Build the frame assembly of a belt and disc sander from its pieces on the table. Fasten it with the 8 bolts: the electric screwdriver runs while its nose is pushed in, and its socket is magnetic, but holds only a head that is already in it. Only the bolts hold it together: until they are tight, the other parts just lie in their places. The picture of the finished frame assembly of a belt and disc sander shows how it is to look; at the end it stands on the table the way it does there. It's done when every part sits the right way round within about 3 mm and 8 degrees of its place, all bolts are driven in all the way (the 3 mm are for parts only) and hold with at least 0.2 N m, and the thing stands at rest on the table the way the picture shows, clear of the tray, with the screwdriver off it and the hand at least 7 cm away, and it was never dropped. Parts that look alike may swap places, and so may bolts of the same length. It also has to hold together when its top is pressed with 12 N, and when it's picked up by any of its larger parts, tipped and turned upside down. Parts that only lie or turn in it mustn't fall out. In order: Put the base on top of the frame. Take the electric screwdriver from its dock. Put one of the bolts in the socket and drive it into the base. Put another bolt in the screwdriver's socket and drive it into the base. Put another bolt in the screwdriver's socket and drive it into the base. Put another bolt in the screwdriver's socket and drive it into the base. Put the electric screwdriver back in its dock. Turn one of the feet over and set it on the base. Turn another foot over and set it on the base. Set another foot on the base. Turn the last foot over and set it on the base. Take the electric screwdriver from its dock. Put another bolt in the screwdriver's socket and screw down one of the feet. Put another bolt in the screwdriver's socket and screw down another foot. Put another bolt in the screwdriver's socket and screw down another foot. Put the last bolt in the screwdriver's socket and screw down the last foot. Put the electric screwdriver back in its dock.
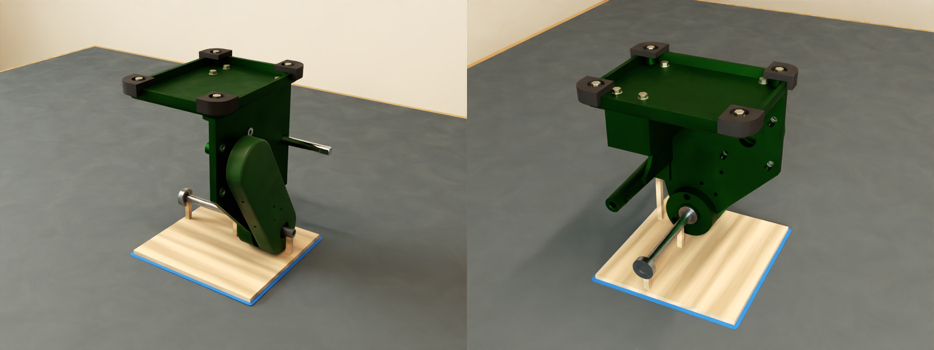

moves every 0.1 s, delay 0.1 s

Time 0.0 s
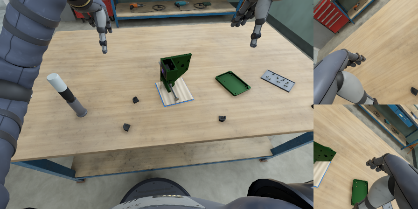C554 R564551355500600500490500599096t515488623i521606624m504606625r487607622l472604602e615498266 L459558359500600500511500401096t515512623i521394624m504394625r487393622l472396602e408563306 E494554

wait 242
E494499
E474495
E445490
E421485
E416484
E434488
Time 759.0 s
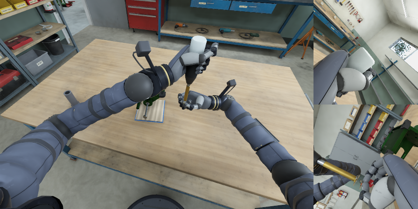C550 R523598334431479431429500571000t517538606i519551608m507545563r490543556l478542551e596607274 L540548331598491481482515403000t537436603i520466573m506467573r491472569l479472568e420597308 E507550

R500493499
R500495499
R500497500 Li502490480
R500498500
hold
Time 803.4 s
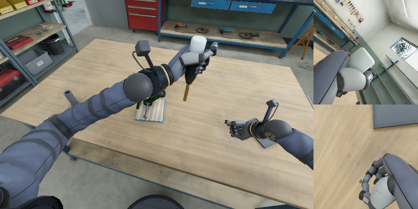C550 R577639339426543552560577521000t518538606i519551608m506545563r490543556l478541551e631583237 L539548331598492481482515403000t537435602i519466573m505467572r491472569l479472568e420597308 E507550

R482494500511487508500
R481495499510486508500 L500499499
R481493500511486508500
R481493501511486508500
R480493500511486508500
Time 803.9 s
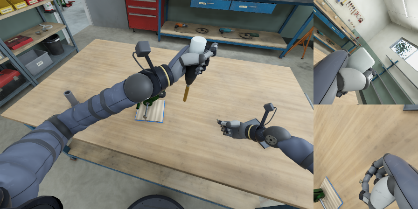C550 R567635339411523538541578548000t518538606i519551608m506545563r490543556l478541551e631583237 L539548331598492481482515403000t537435602i519466573m505467572r491472569l479472568e420597308 E507550

R480492500511487507500 Lt496491494
R481491499511487507500
R481491500511486508500
R481490500512486508500 Lt497491494
R481489500512486508500
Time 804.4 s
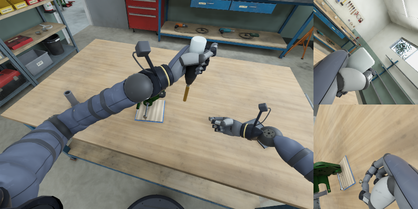C550 R556630338401503517514570570000t518538606i519551608m506545563r490543556l478541551e626592238 L539548331598492481482515403000t536435602i519466573m505467572r491472569l479472568e420597308 E507550

R481489500511486507500 Lr499486482
R481489501511487507500
R481489501511487508500 Ll499487479
R481488501511486508500 Li503490481
R481488501511486508500
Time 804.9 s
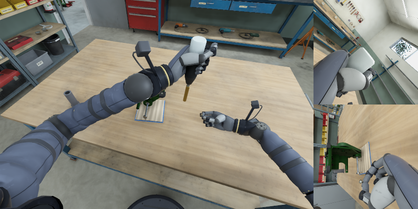C550 R546623338401487490485553584000t518538606i519550608m506545563r490543556l478541551e616606243 L539548331598492481482515403000t537435602i519466573m505467572r491472569l479472568e420597308 E507550

R481488500511487508500
R481488500511487507500
R481486500511487507500
R482486500511486508500
R482486501511486508500 Li502490481
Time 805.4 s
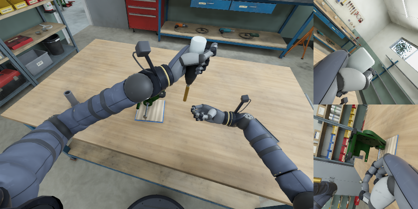C550 R535615337412478458454527584000t518538606i519550608m506545563r490543556l478541551e602613257 L539548331598492481483515403000t537435602i520466573m505467572r492472569l479472568e420597308 E507550

R482485501511487507500 Lr498486482
R482485500511487507500
R482485499511486507500
R483483498509489506500
R485481496506492504500 Ll498487479
